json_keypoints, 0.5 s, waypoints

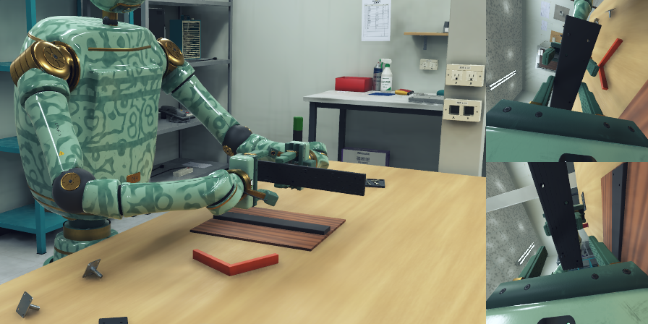R 526 -20 168, -1 100 0, 0 0 -100, 80. L 559 11 167, 1 -100 1, -2 -1 -100, 47. Base. Camera 1169 -1409 502, -44 88 -20, 89 45 2
{"right": {"points": [527.3, -139.8, 168.0, 526.5, -19.9, 218.3, 526.2, -19.7, 118.0]}, "left": {"points": [558.4, 130.9, 166.6, 558.7, 10.6, 133.8, 559.9, 11.1, 201.0]}, "base": [0.0, 0.0, 0.000]}

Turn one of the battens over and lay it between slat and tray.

{"right": {"points": [502.2, -251.5, 247.7, 501.5, -121.8, 237.4, 501.8, -167.7, 148.2]}, "left": {"points": [540.2, 239.6, 191.9, 545.5, 140.7, 118.3, 535.2, 118.3, 170.0]}}
